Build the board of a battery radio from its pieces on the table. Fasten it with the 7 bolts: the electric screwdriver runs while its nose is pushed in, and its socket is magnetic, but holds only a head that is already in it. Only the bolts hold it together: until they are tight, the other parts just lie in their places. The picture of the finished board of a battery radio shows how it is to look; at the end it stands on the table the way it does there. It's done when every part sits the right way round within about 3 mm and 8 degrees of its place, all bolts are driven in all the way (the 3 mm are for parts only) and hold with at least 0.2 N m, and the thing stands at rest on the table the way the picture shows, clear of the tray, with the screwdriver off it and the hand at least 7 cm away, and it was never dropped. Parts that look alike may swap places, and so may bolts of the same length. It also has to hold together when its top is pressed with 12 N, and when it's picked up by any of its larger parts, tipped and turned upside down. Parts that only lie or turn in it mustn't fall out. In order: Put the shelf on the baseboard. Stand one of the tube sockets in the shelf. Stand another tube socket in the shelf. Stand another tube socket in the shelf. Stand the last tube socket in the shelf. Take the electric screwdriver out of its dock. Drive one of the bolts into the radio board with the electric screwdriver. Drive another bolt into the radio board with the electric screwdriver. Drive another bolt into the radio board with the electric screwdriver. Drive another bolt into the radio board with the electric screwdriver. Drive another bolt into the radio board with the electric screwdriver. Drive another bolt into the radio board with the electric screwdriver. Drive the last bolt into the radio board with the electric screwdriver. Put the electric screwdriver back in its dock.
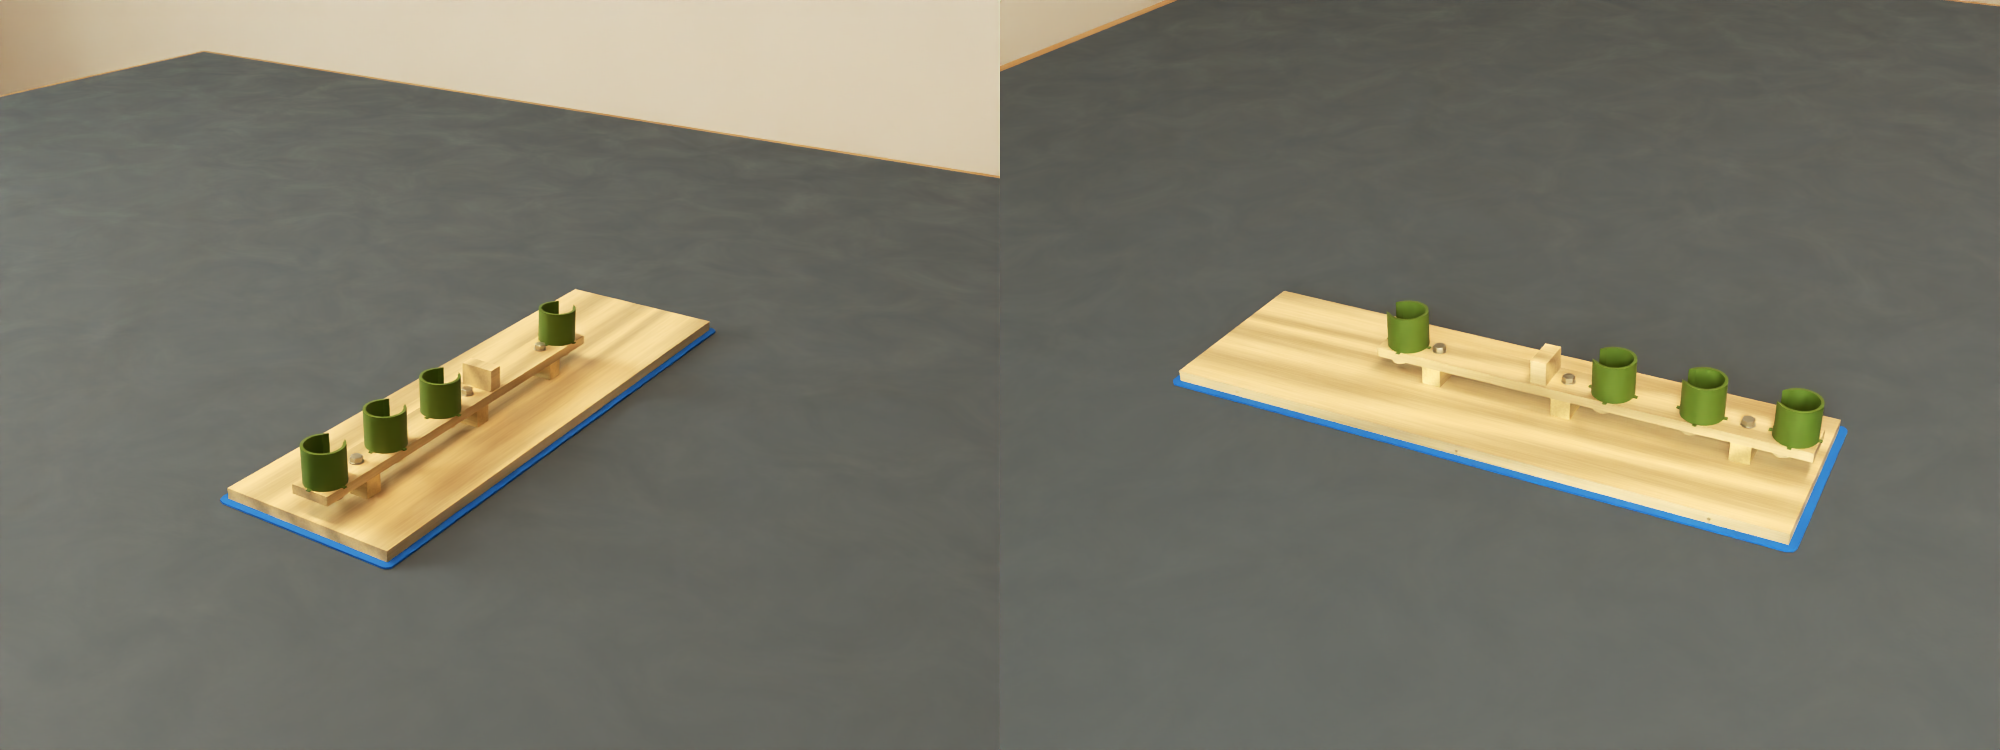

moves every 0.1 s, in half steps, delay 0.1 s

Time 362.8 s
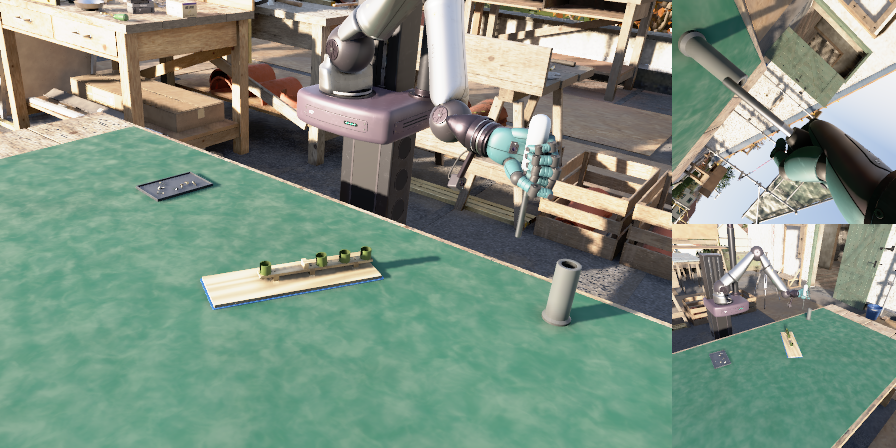C526 R582589473501503400600509501000t535564603i520537569m505537570r491532566l478530564e550515580

R386516584507512510500
R385514582508514512500t498510493l500509480
R385516582508514512500
R386518579508516512500
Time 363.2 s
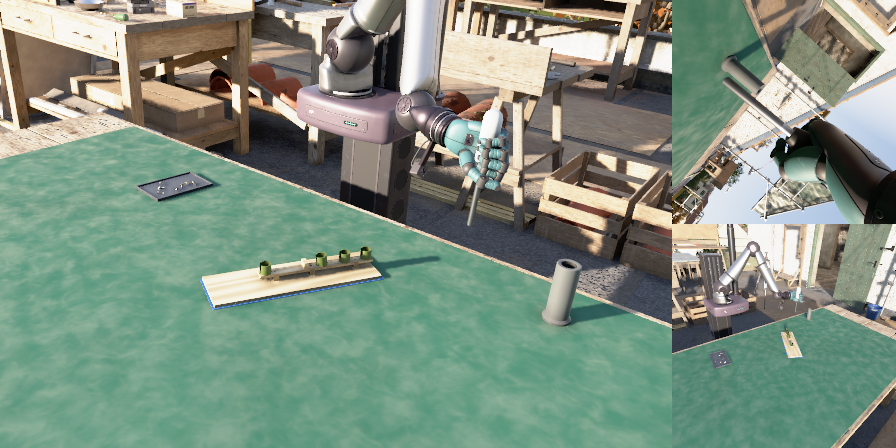C526 R565592485495506400599514495000t535564602i520537569m505537570r491532566l479530564e546508585

R388520580509516513500e482474525
R387520578510518515500i501507484
R387520578510518515500t498510494m501506480
R386520577512520514500
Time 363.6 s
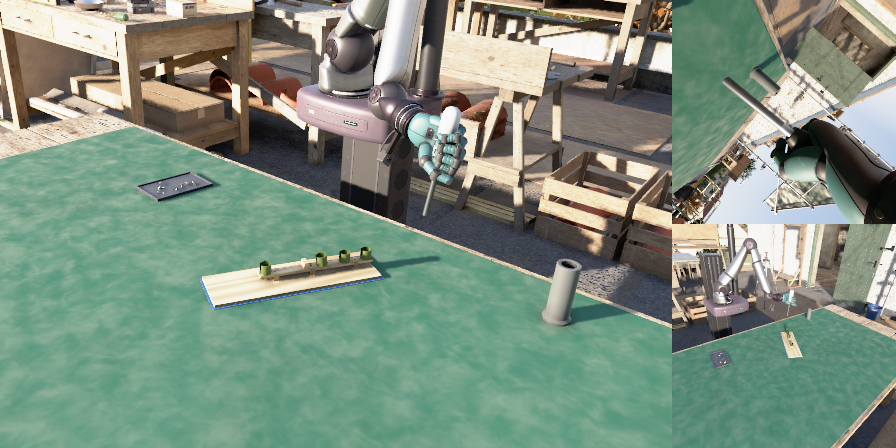C526 R547595497486510401597521488000t535564602i520537569m505537570r491532566l479530564e542503589

R386520575512520514500
R386520572514520513500
R386522572515520515500
R386524572515520515500t499510494
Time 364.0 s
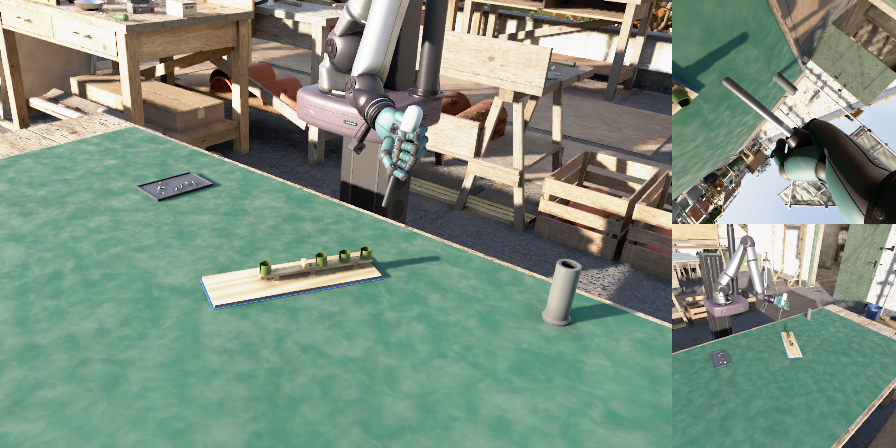C526 R530599509475514404593529480000t535564603i520537569m506537570r491532566l479530564e538500592

R383524574515522515500
R383524574516522514500
R381524575515522512500e478498493
R378526577515520512500i500507484
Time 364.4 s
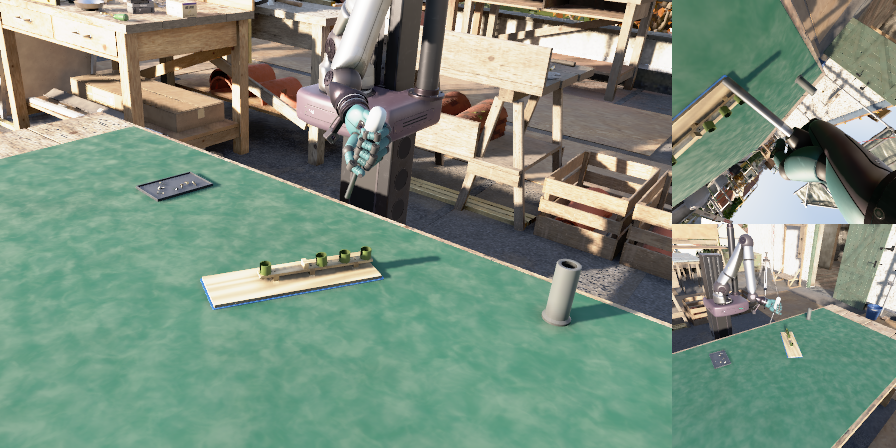C526 R512603520464518409588538473000t535564603i520537569m506537570r491532566l479530564e534498592

R378530577515520512500m500506481
R378530577517520511500
R378528577517520511500
R376528578516520510500
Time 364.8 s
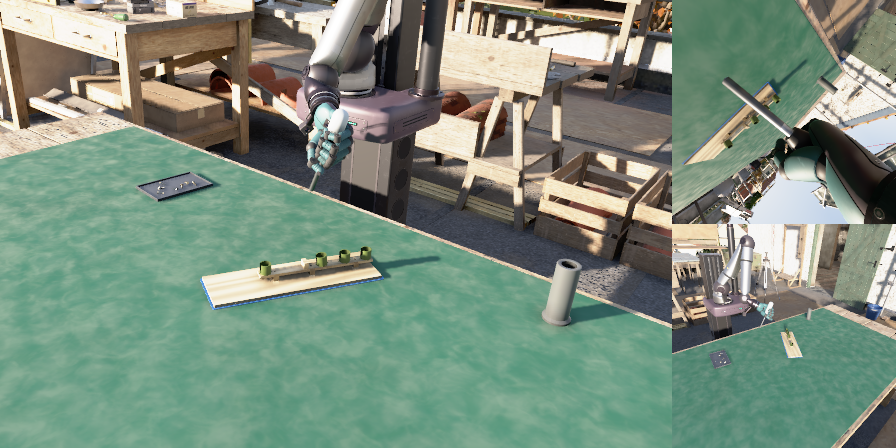C526 R492608531453522414582546467000t535564603i520537569m506537570r491532566l479530564e529499588

R376526578516518510500l500509481
R375526576515518508500t498510493e444530448
R378524577515518508500
R381526579515516508500
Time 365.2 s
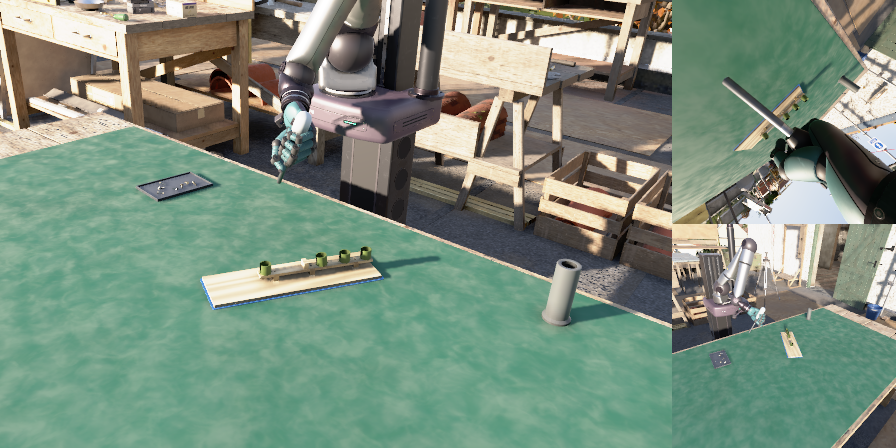C526 R473612543444526421576553464000t535564603i520537569m506537570r491532566l479530564e521502581

R382526581513516507500
R380526582513514507500
R380526582512514505500
R381524584511512503500e393554463
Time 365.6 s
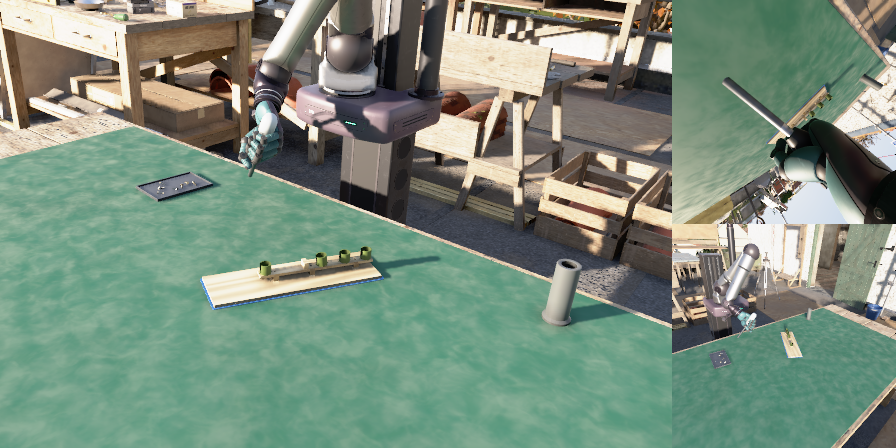C526 R454617555437529428571559462000t535564603i520537569m505537570r491532566l479530564e509508573

R382522586511510503500
R383520583508510503500
R392518578507508501500
R403516573504506500500
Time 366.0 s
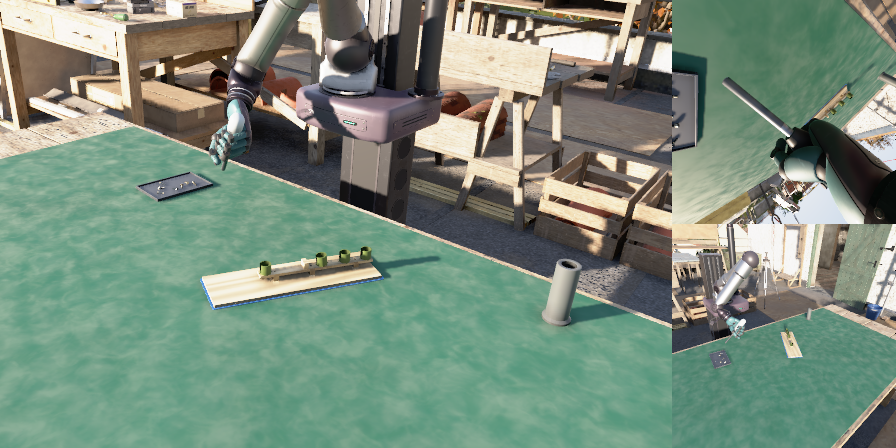C526 R436620568433531433568562461000t535564603i520537569m505537570r491532566l479530564e492517568

R417512565504504500500t499510494i501508485
R430510556m500506481e426538509
R443508547
R454508537
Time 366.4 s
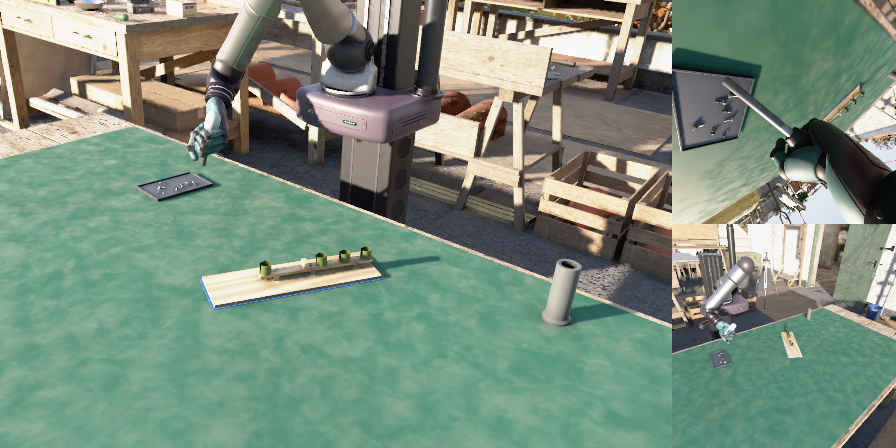C526 R423622578431532435567563461000t535564603i520537569m505537570r491532566l479530564e478523569

R465506527
Rr499508481
Rl499509482
hold
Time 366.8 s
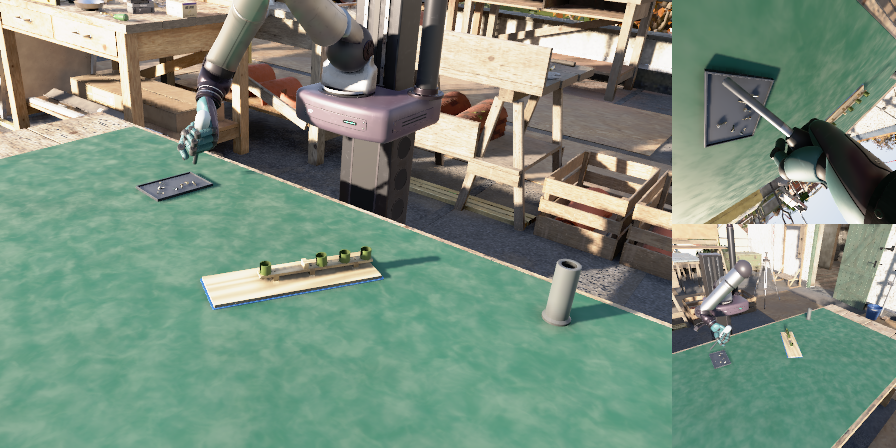C526 R418624581431532435567563461000t536564603i520537569m505537569r491532566l479530563e471526570

hold
Rt498510493
Rl500509482
hold
hold
hold
hold
hold
hold
hold
hold
hold
hold
hold
hold
hold
Rl500509483
hold
hold
hold
hold
hold
hold
hold
hold
hold
hold
hold
Rl499509483
Rr500508482
hold
Ri501508486
hold
Rl500509483
hold
hold
hold
Rr499508482
hold
hold
hold
hold
hold
hold
hold
hold
hold
hold
hold
hold
hold
hold
Rl499509484
hold
hold
hold
hold
Rl500509483
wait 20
Rl499509483
hold
hold
hold
Ri500508485
hold
hold
hold
hold
Ri501508485
hold
hold
hold
hold
Rl500509482
hold
Rt499509494
hold
hold
hold
hold
hold
hold
hold
hold
hold
hold
R500500500i501508486
R494504489505508497500
R486508478512514496500
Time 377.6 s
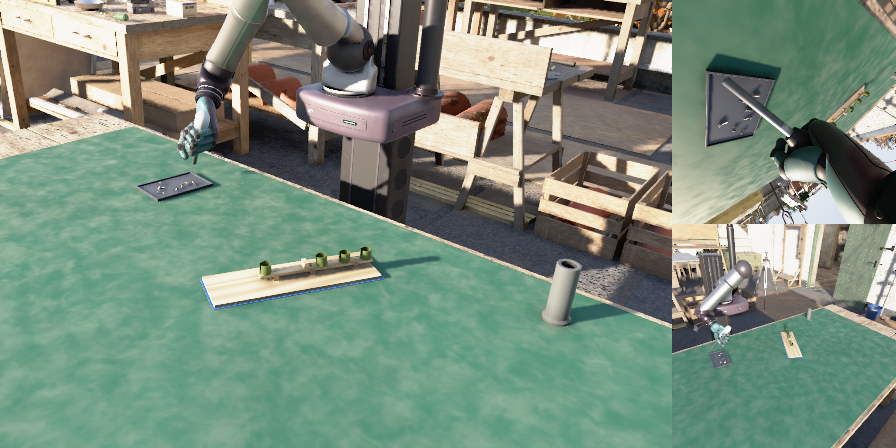C526 R417624581431532435566563461000t536564603i520537569m505537570r491532566l479530564e471527570

R475514470519526497500
R465518471523534497500r500508483
R461520477524542499500
R460518483525546501500
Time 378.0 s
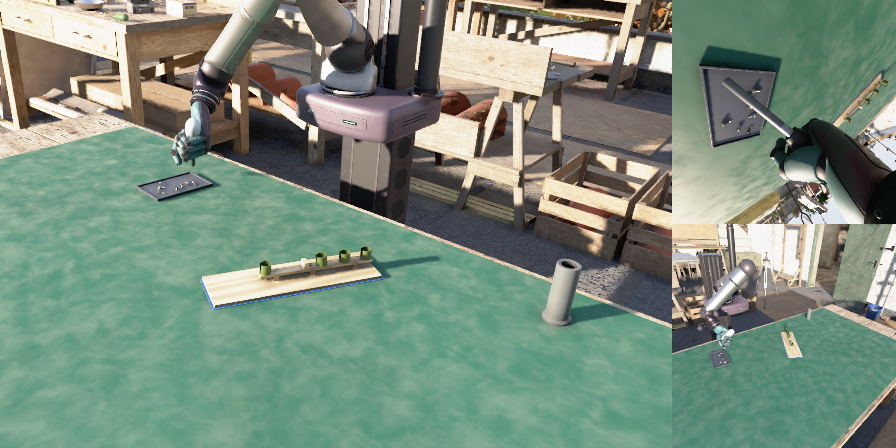C526 R413627578424538448562566458000t536564603i520537569m505537570r491532566l479530564e477526567

R460516487523548501500
R458514492521548502500
R457510500518550504500r499508483
R456508507516550505500
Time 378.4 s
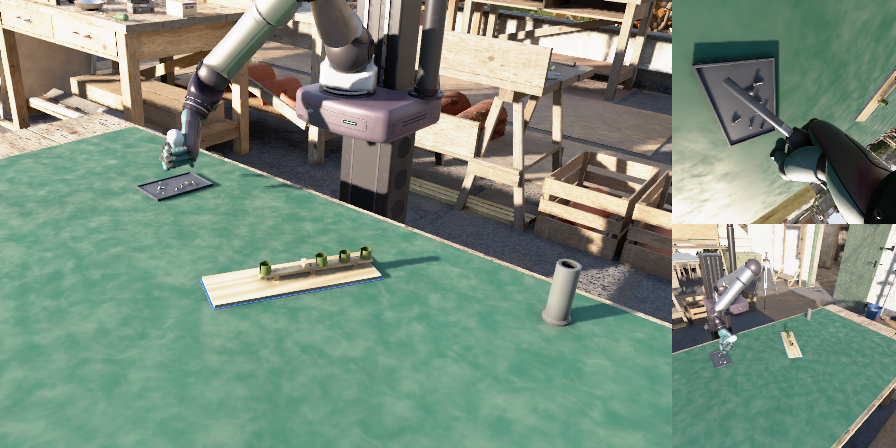C526 R406630576414543472551572452000t536564603i520537569m505537569r491532566l479530563e487526563

R459504512515552508500
R461502516514552509500
R463500519512552510500t498510494l499510484e532520483
R465498523510550511500i502508486
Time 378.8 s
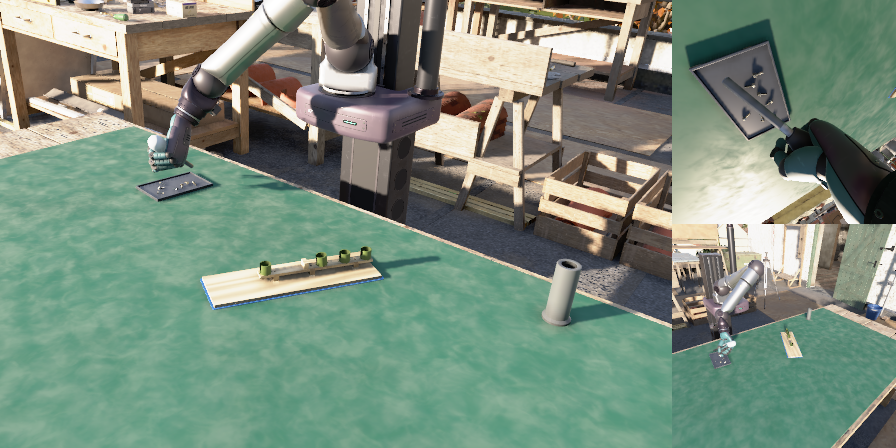C526 R399631579408540500534578447000t536564602i520538569m505537569r491532566l479529563e493528559

R466494526508550512500
R469492532508550512500
R474488532507550514500
R478488536506550515500
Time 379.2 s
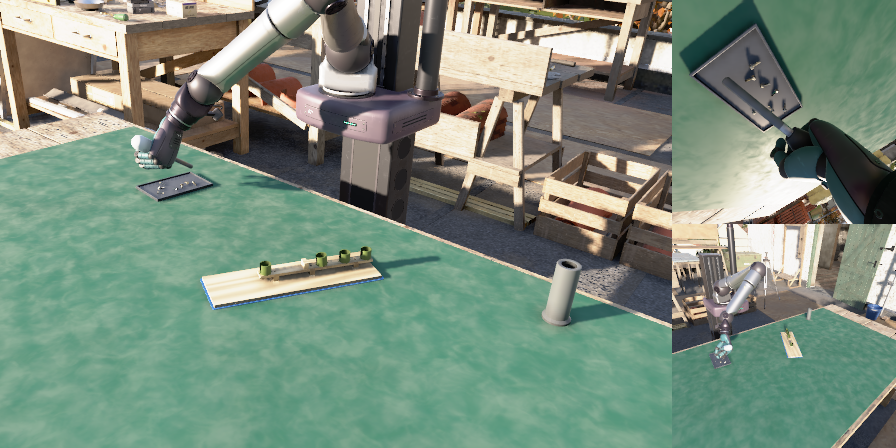C526 R394630583410534526515582444000t536564603i520538569m505537569r491532566l479529563e496531557

R481486537504550516500i501508486l500510485
R484486540502550517500
R489484540502550517500
R492482542502550517500
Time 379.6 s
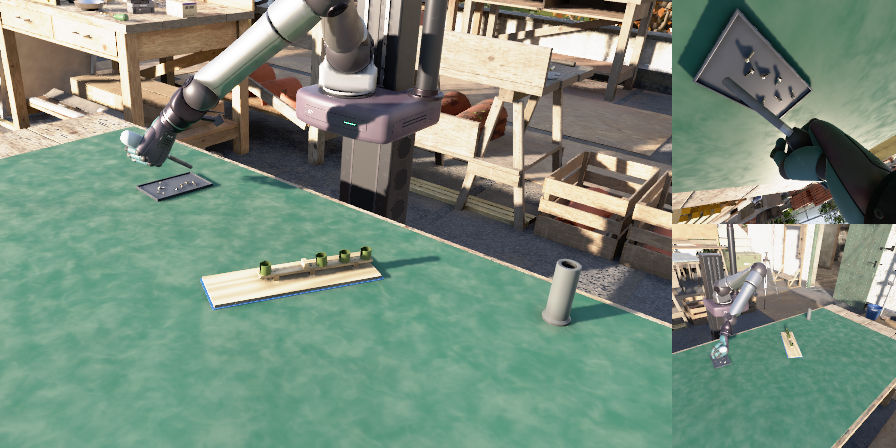C526 R391628590417526550493583445000t535564603i520538569m505536569r491532565l479529563e497532557

R496480540500550518500
R500480543501548520500m500507483
R502478539499548521500
R507478539499548521500
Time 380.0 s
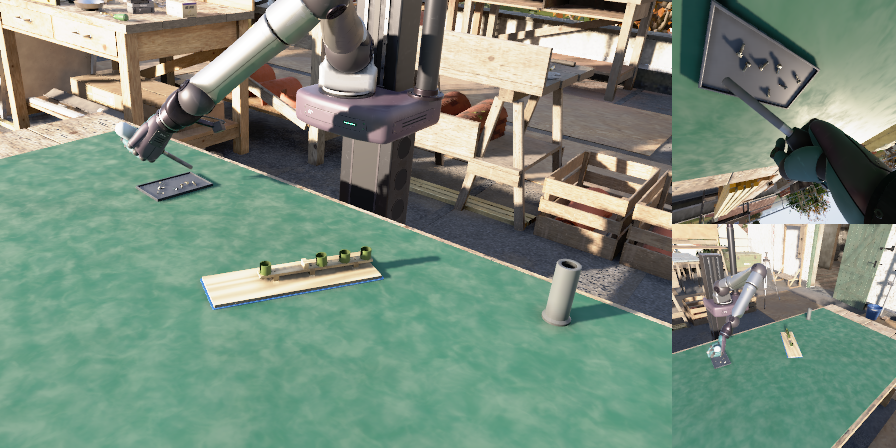C526 R391625597431517570471582451000t535564603i520538569m505536569r491532565l479529563e496533556

R510476537500548522500i500508486l500510486
R513478538500546522500
R518478536500546522500
R522478534499546525500
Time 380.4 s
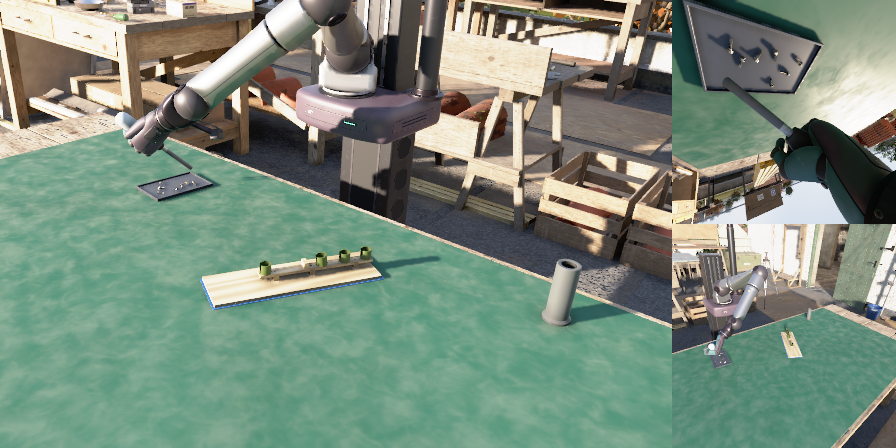C526 R393621603449510585450577461000t535565603i520538569m505536569r491532565l479530563e497536555

R526478534499546525500
R530478532499546525500
R533476528499546525500
R534478527500544527500t498510493i501507485
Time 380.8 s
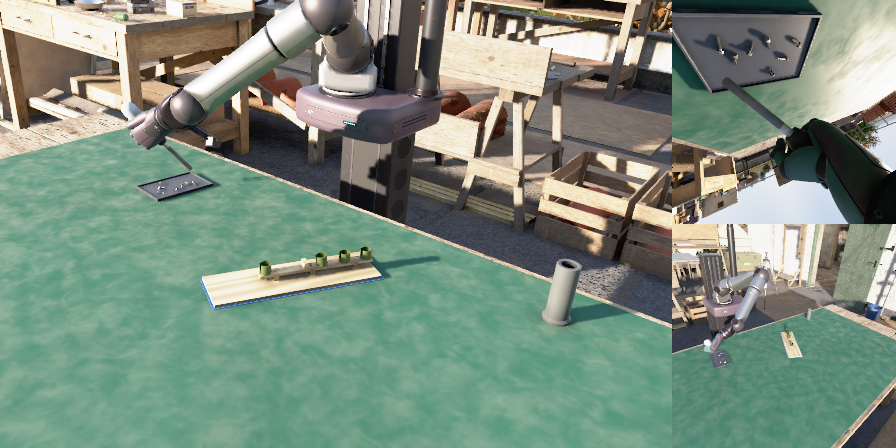C526 R398618608470504595432570476000t535565603i520538569m505536569r491532565l479529563e498539553

R537478524500544527500m500507484
R539480523503544528500
R541482519503544528500l499510487
R542484516503544528500
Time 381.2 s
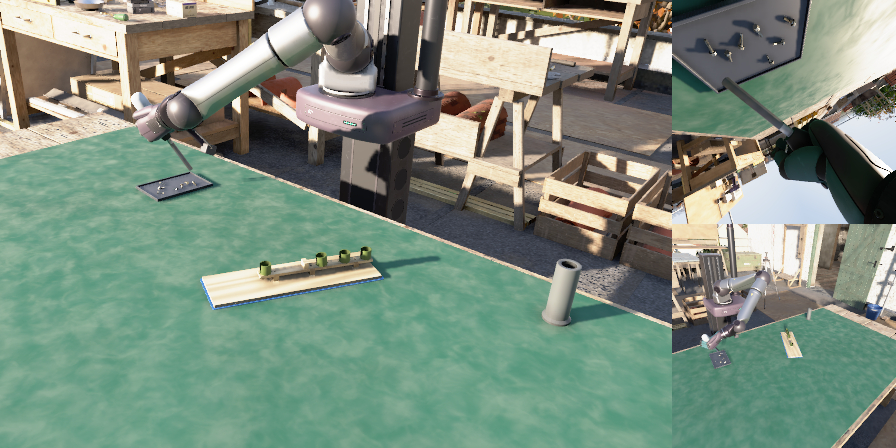C526 R404615612493501600419559494000t535565602i520538569m505536569r491532565l479529563e499543551

R546486515504544529500
R548488509502544530500l500510487
R550490506504544529500
R550490501505542531500i502508486
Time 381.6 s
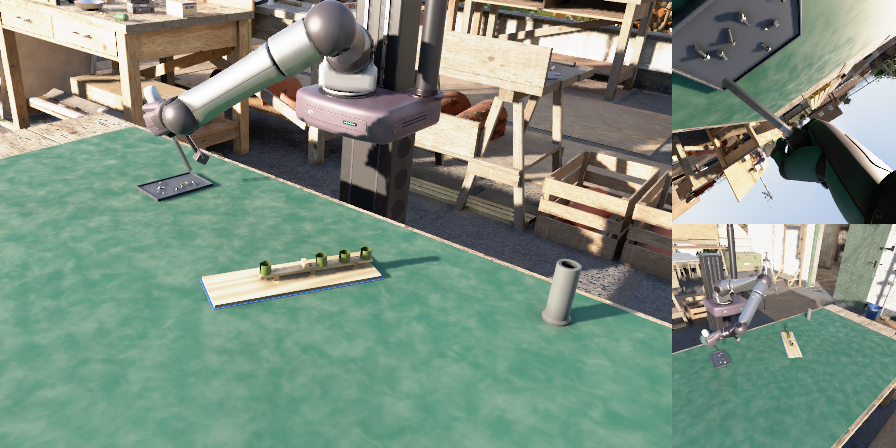C526 R412613614516499599412545515000t535565602i520538569m505536569r491532565l479530563e500548550

R551492498507542530500
R551494494508542532500m501507485
R549496490508542532500
R547500487509540531500
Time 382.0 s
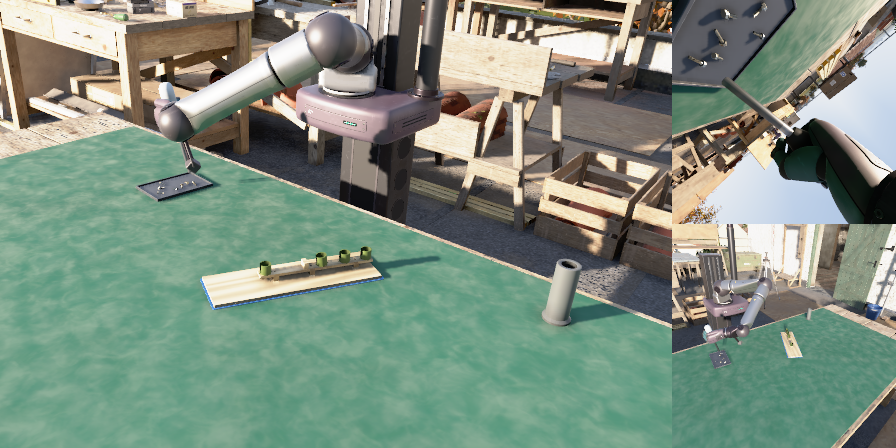C526 R421612613537500593411530536000t535565602i520538569m506536569r491532565l479530563e500553548

R544502482510538528500
R542506481511536526500e495546494
R532512483508528520500i501507486m500508485
R522516491506518512500
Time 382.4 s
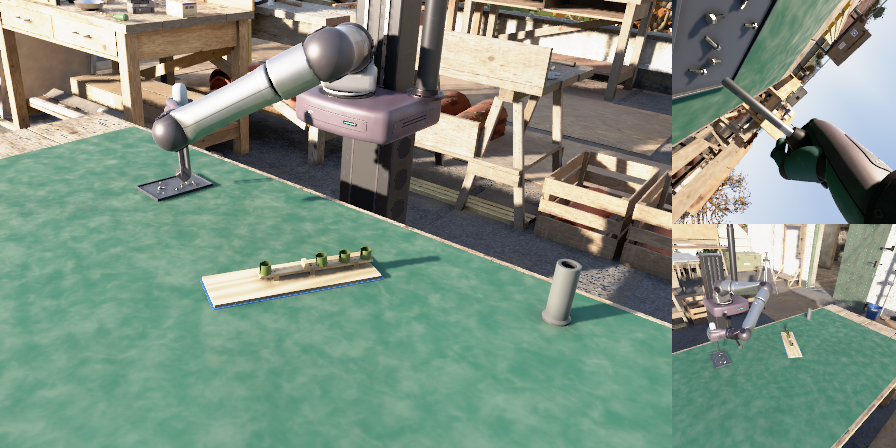C526 R428612609555502584417514554000t535565602i520538569m506536569r491532565l479530563e500560547

R513514495504510507500
hold
R504504503499502503500l499509487
hold
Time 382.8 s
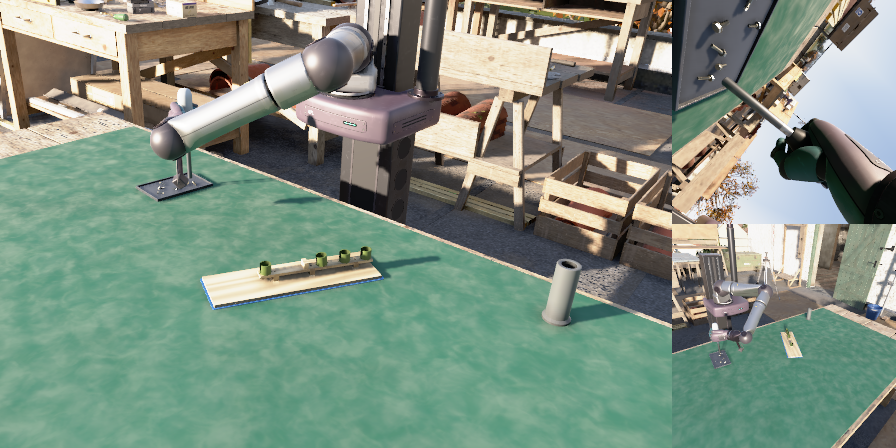C526 R431615608559502580420509559000t535565602i520538569m506537569r491532565l479530563e499564547

R499500503496500502500m499508486
hold
Ri500508485
Rl500510487
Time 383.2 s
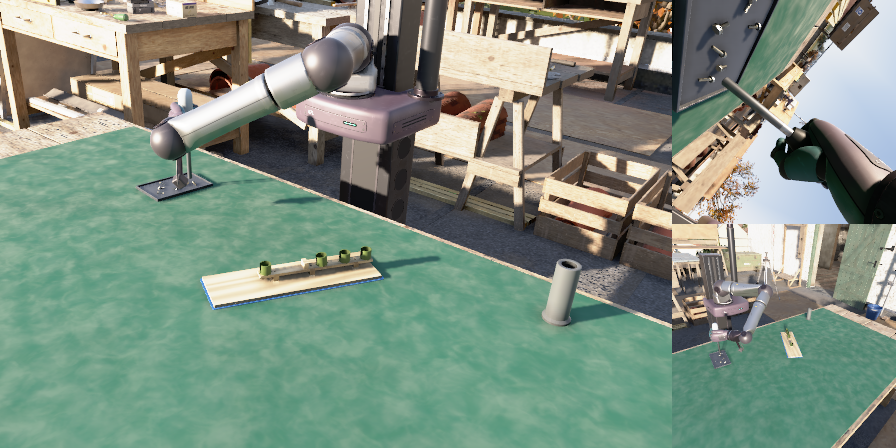C526 R431615608560503580420509559000t535565602i520538569m505537569r491532565l478530563e499564547

Rt499509494
hold
hold
Rm500507485
hold
Ri501507486
hold
Rt498509494
hold
Rr499509484
hold
Rm501508485
Ri502507486
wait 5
Rm500507485
Ri501508486
hold
hold
hold
R507500505m499508486
R513504507497500504500
R515510508
R512512505
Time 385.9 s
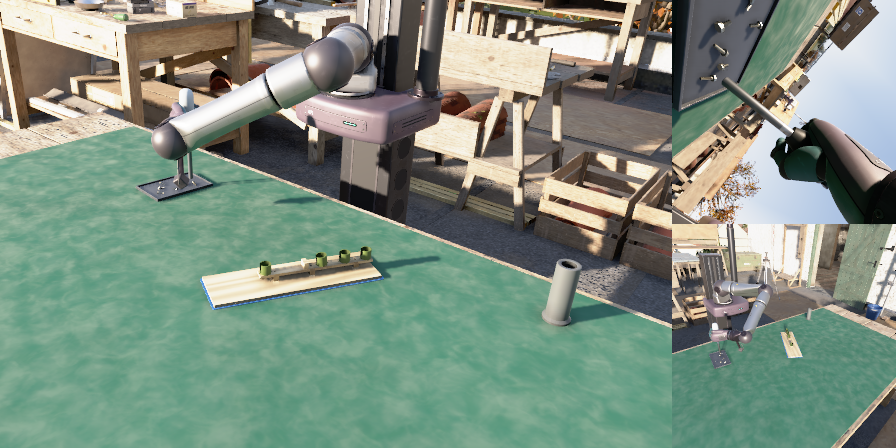C526 R432615609560504580420509559000t535565602i520538569m505537569r491532565l479530563e500564547

R506512503i501508485
R502508504
R499506503m500507485
R499504503
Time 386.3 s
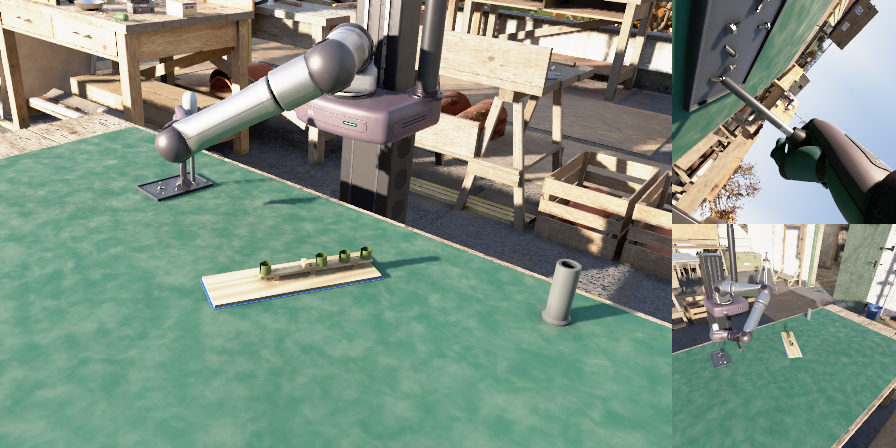C526 R433617609559504580420508559000t535565602i520538569m505537569r491532565l479530563e501565546

R498502505498488501500
R495500507498474501500
R491500509498460501500
R491500509500454500500
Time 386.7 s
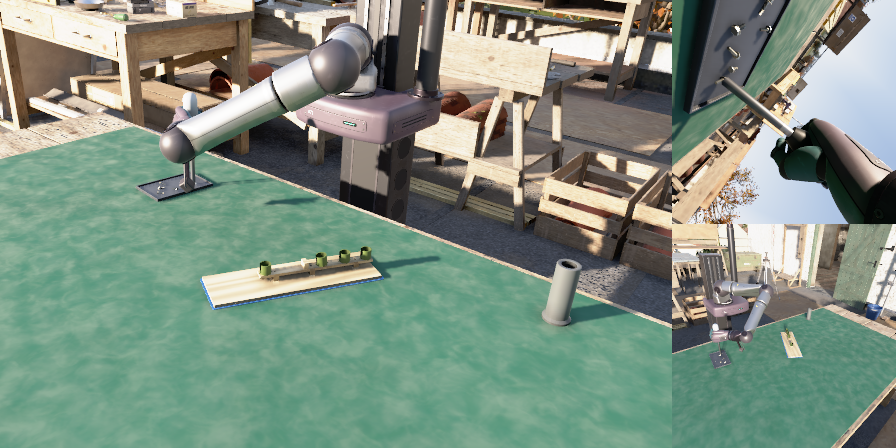C526 R432618610554505584416508553000t535565602i520538569m505537569r491532565l479530563e502565546

R489500510500450500500
R489500510500450500500
R488500508498448501500
R488500508498448501500
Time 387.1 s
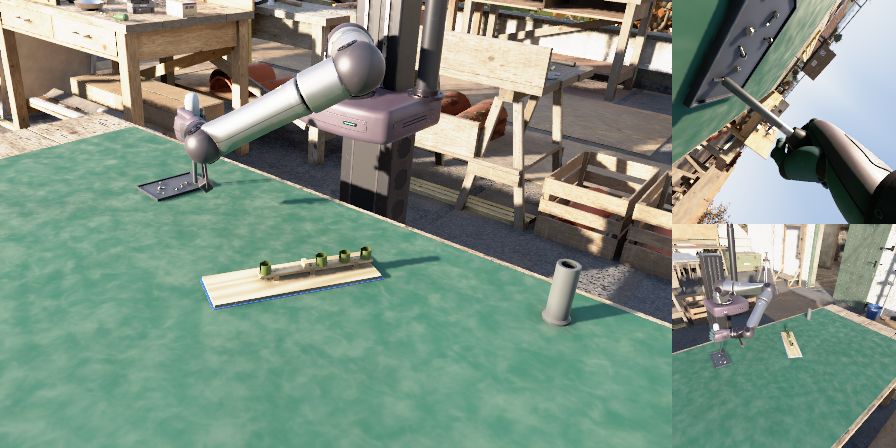C526 R430618611531504595405508530000t535565602i520538569m505537569r491532565l479530563e514565546

R488500506500448500500
R487500505500448500500m501508485
R486498503500448500500
R485498501499448498500
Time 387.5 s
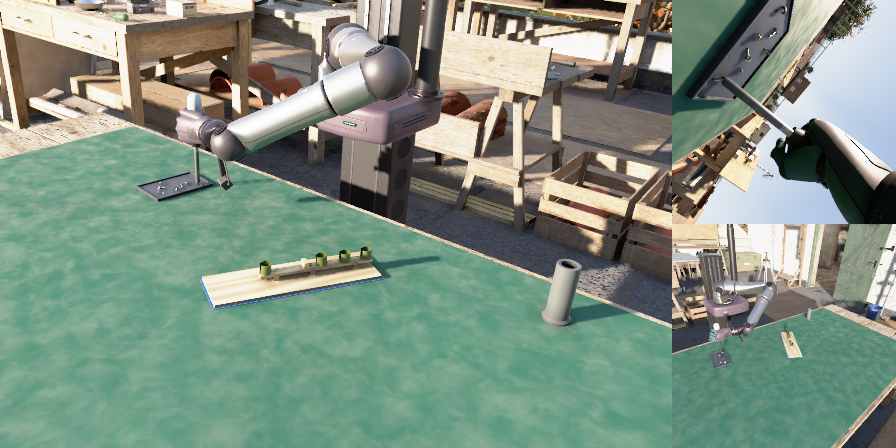C526 R427618612504505600400508504000t535565602i520538569m506537569r491532565l479530563e526566547

R485498501499450498500l499509486
R484500499500450500500
R486500498500450500500
R488500495500450500500
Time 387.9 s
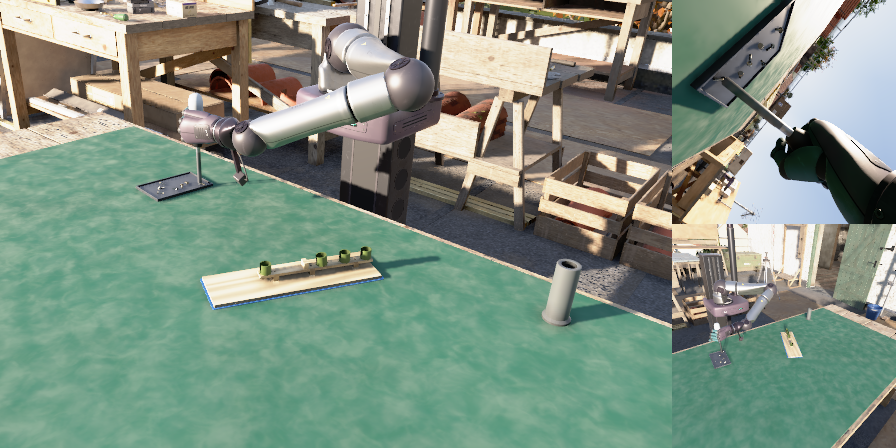C526 R423618611478504597403508477000t535565602i520538569m506537569r491532565l478530562e538572549

R495500496500460500500
R504500498m500508485l500510487
R507500501
R510500502
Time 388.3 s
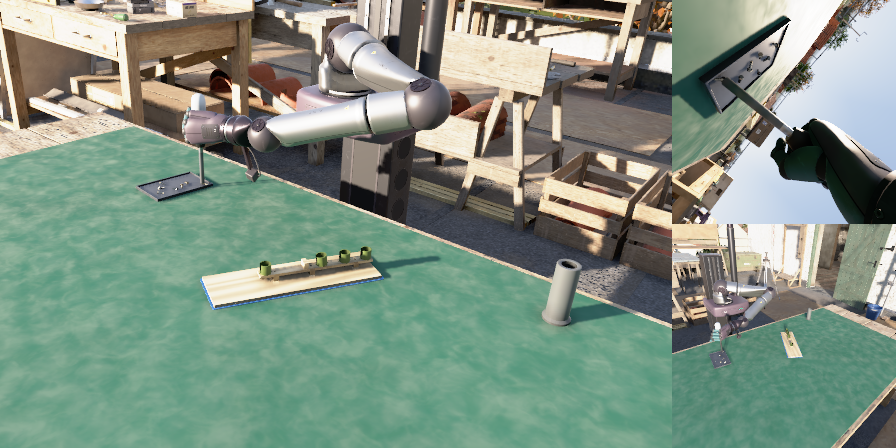C526 R422618610459504591409508459000t535565602i520538569m506537569r491532565l478530562e548582554

R508500503
R507500501
R505500502
R504498503m499507485
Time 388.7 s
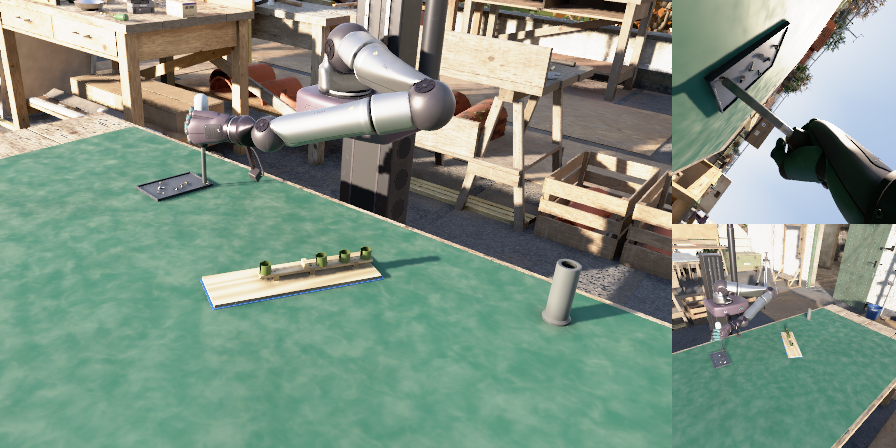C526 R423618610458504591410508458000t535565602i520538569m506537569r491532565l479530562e551583555

R504496503l500510487
R501492502
R487494500500498487500
R470498498499498471500
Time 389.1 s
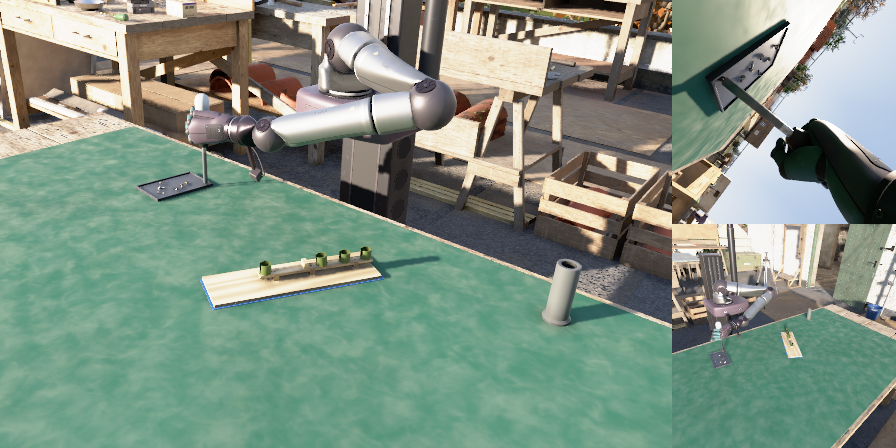C526 R423617610458504591410508458000t535565602i520538569m505536569r491532565l479530562e551583555

R453506497497498459500i500508486
R445510494497498450500
R445514494496498448500m500508486
R445518494496498448500i501508486
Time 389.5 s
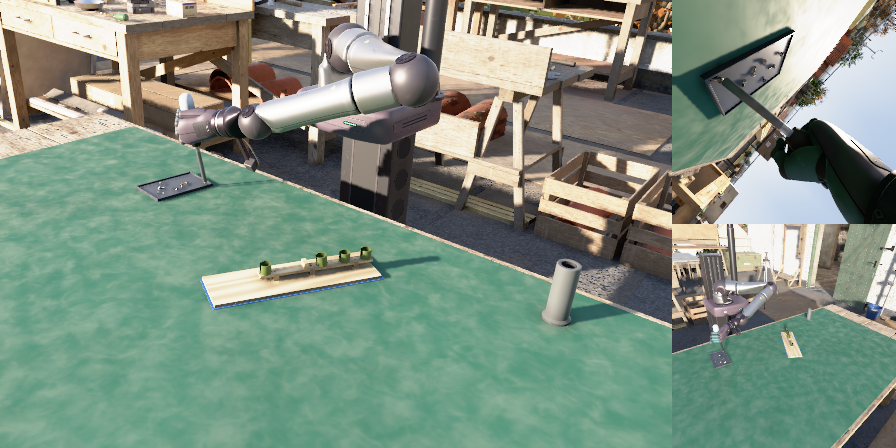C526 R417619609459513590413526457000t535565602i519538569m505537569r491532565l479530562e540570550

R448522495496498448500
R450526494496498448500r500509485
R452526493497496450500
R453528493497496450500
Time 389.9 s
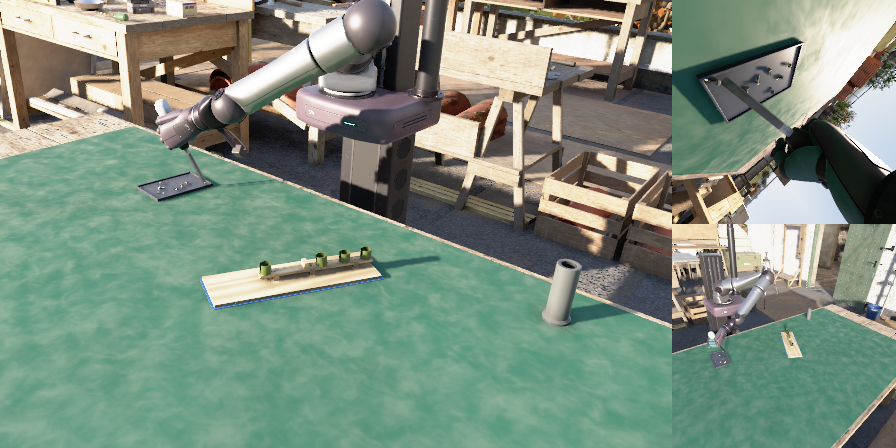C526 R409623608464524590424549457000t535565602i520538569m505537569r491532565l479530562e518546550

R456530493496496453500
R461532493494498454500
R466532495495498455500r499509485
R470532495496498457500i502508486m501508486
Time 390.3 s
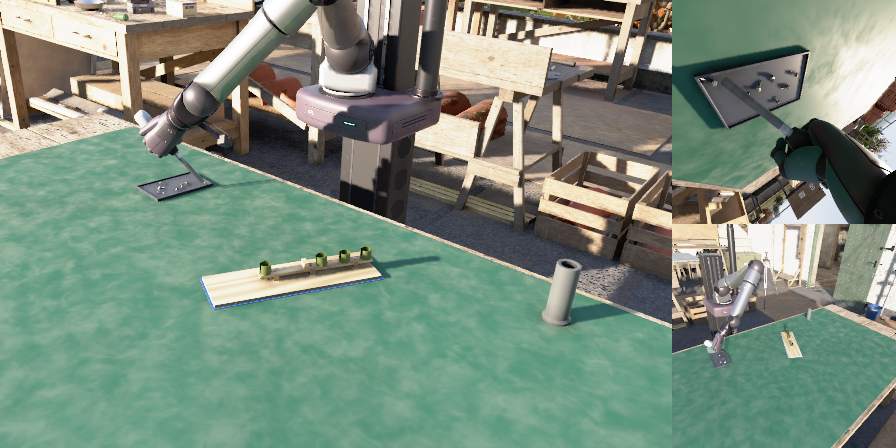C526 R403629607470533589440566455000t535565602i520538569m505537569r491532565l479530562e494528560

R473534496496498457500
R478536496496498457500
R479538495496498457500
R482538496494500458500
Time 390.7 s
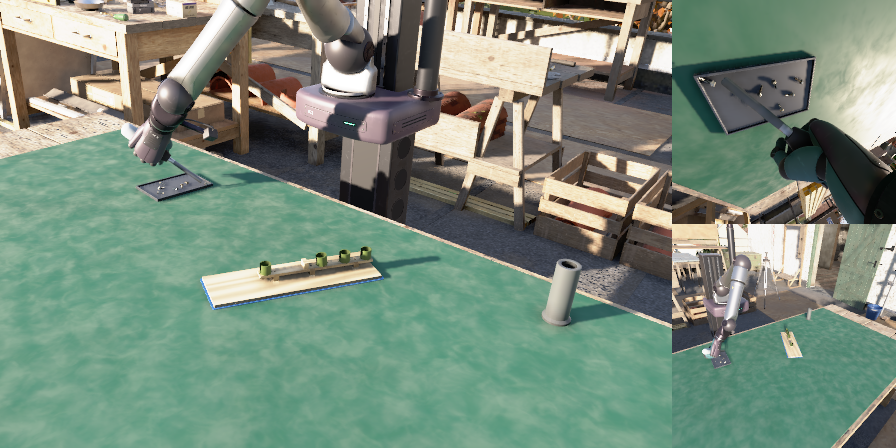C526 R399635606477540589456578454000t535565602i520538569m506537569r491532565l479530562e474520573

R487530496495500469500
R493518499496500479500m500508486
hold
hold
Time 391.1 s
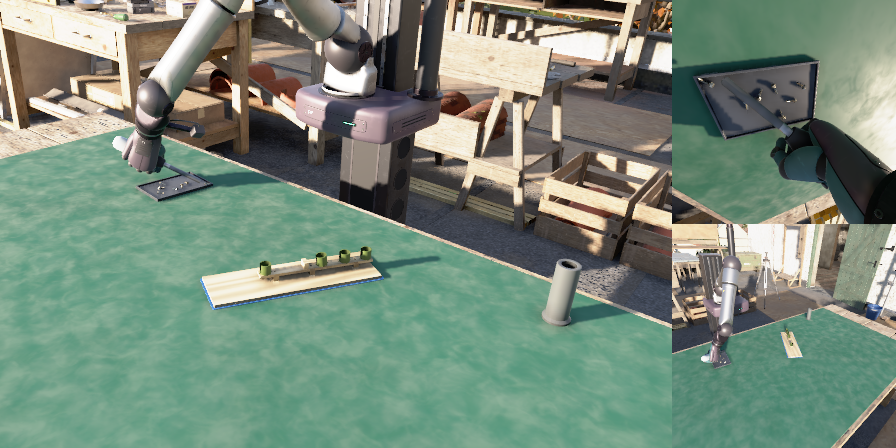C526 R397640606484544588470583453000t535565602i520538569m506537569r491532565l479530562e462521583

hold
Ri501508486
Rm499508486
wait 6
Rm500508486
hold
hold
hold
hold
hold
Rr499509485
hold
Rm501508486
hold
hold
hold
hold
hold
Rm500508486l500510488
hold
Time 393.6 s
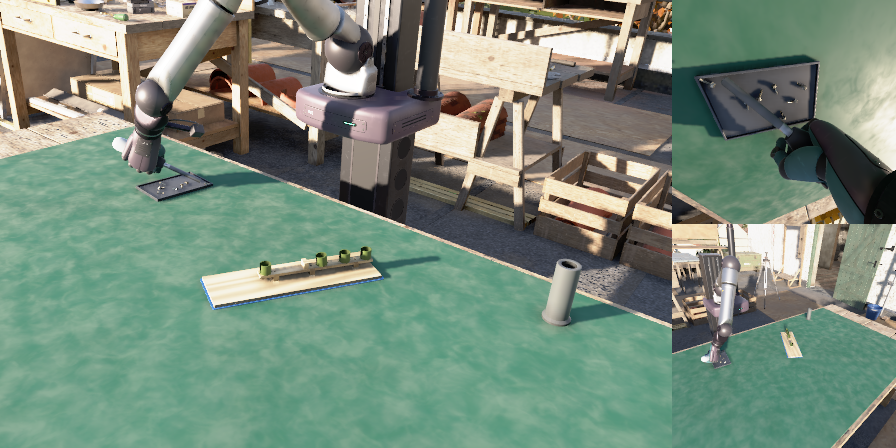C526 R397640606484544588470583453000t535565602i520538569m506537569r491532565l479530562e461521583

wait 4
Rl500509487
Rm499507486
hold
hold
hold
Rr499509486
hold
hold
R499500498495494503500m500508486
R497504495487482505500r499510487
R495506491480470506500
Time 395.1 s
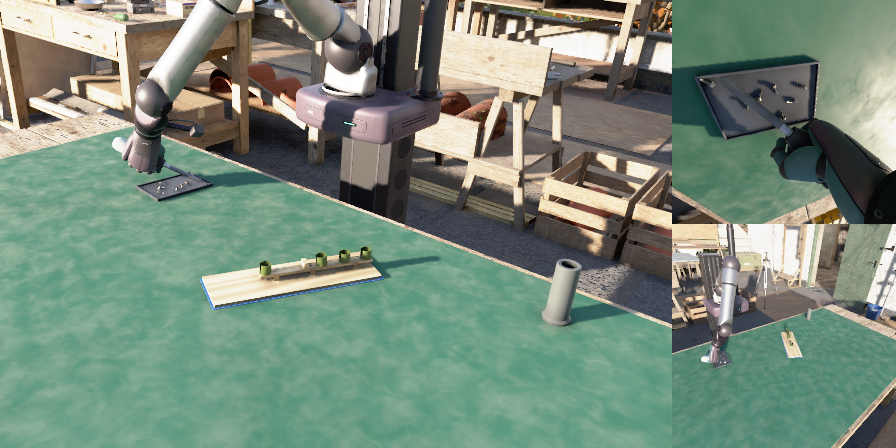C526 R397640606484545588471583453000t535565602i520538569m505537569r491531565l478530563e461521583

R496508488475462508500l500509486
R498508488473462509500
R500506487469468509500
R506504490472478508500m501507486
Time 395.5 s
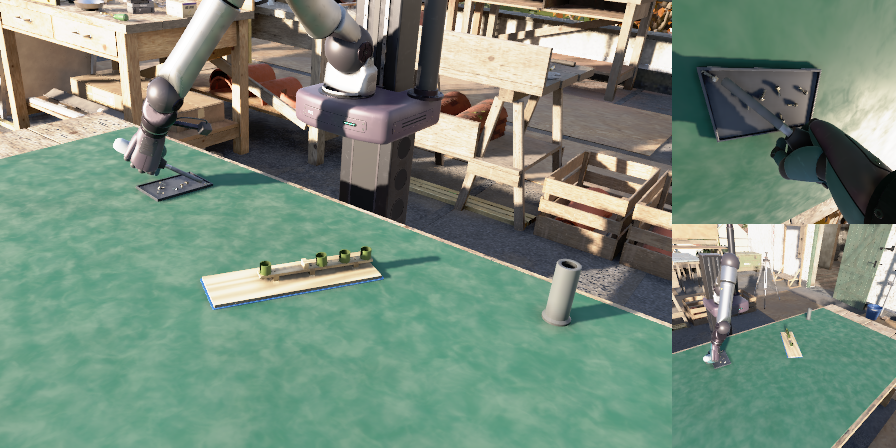C526 R396642604468552579476576440000t535565602i520538569m505537569r491531565l478530562e463518585

R507502496
R509500500
R507500501496498500500
R508500503504502498500
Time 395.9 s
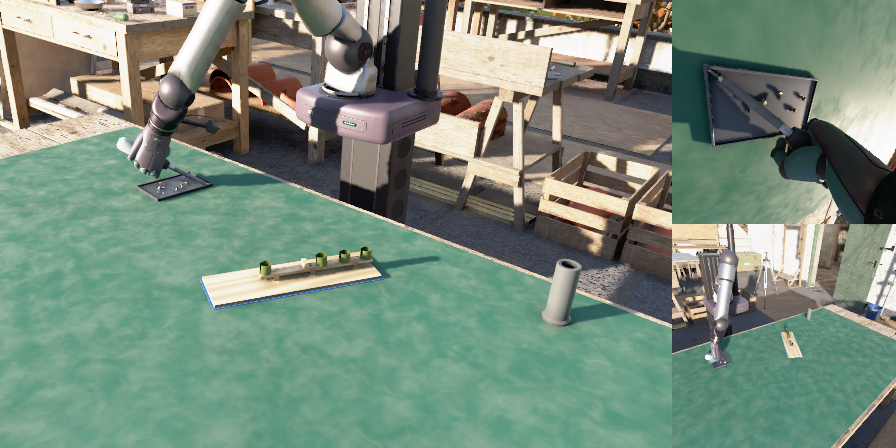C526 R396643602459559569480568430000t535565602i520538569m506537569r491531565l478530562e464515587

R506500508518510495500
R504500512532516492500
R505500513541520492500r499510488
R506496512544520493500m500508486
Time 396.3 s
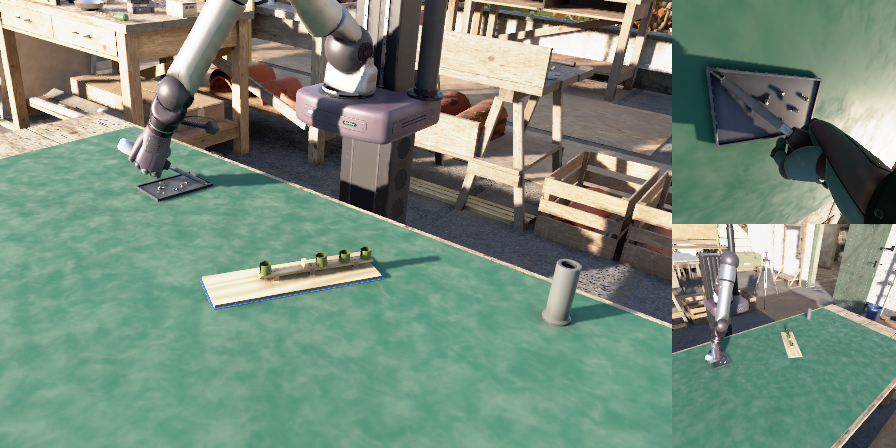C526 R397643603463556574479573435000t535565602i520538569m506537569r491531565l478530562e464517586

R508490512545522499500
R510484511545520504500
R509480509546520506500
R511480508545520508500
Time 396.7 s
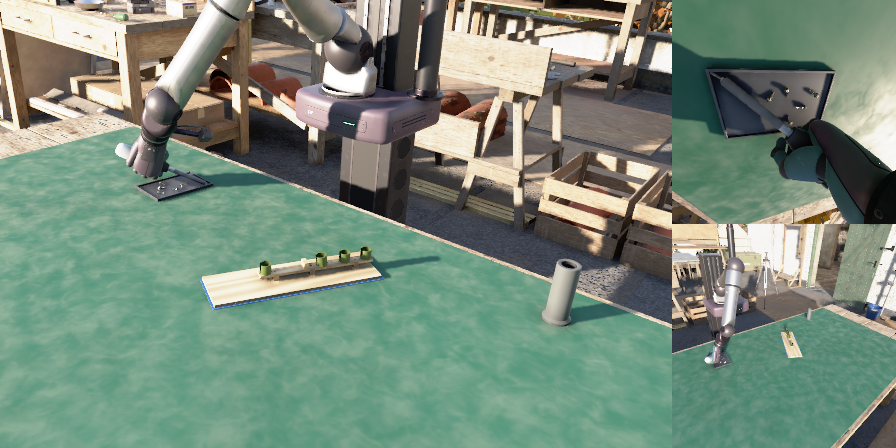C526 R398642605474537589475586456000t535565602i520538569m506537569r491531565l478530562e464524578

R510478506545520508500
R512478505545520508500
R512478505545520508500
R512478505547520507500
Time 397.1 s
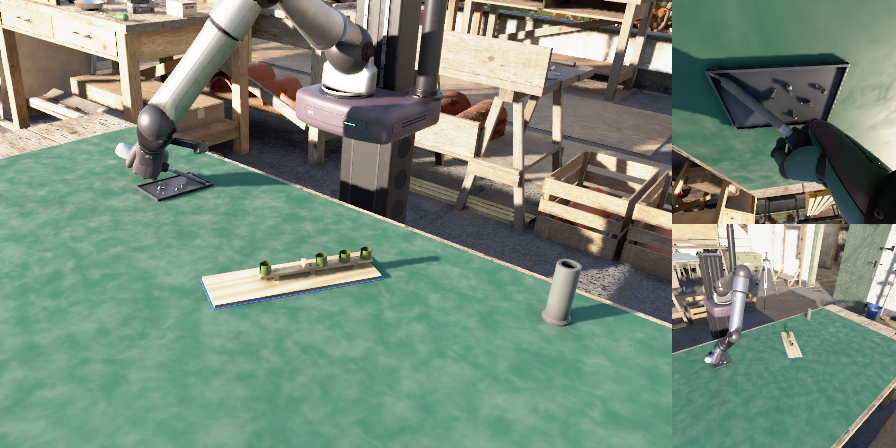C526 R399638607483514597468593481000t535565602i520538569m506537569r491531565l478530562e466533569

R513480503546520506500
R512480501546520506500m499507486
R512480498544520507500i501507485
R512482496545518508500
